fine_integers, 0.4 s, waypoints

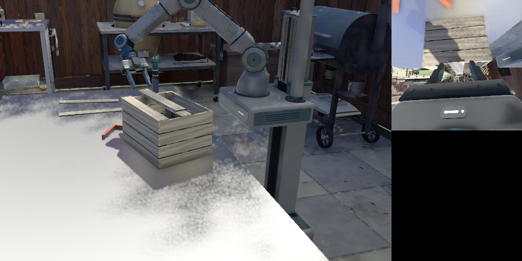R 559 -58 212, -19 72 -67, -96 -26 -1, 62. Base. Camera 855 1555 662, -30 -88 -37, -95 31 2
55924,-5821,21229,-19813,15057,8698,6169,0,0,0

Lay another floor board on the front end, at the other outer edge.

56383,-6872,19520,-16123,12317,12473,6169,-1,0,0
